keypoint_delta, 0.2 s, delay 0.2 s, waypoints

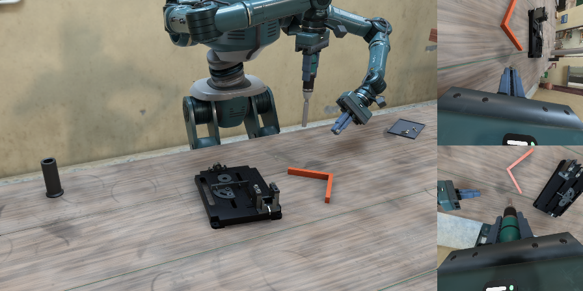R 254 358 1137, 0 100 -1, -61 -1 -79, 30. L 375 563 1214, -65 57 -51, -69 -72 9, 4. Base. Camera 655, 0 45 89, 100 0 0

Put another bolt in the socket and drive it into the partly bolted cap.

R499499499483499477519499524 L457516474485464493479448476 B500500500
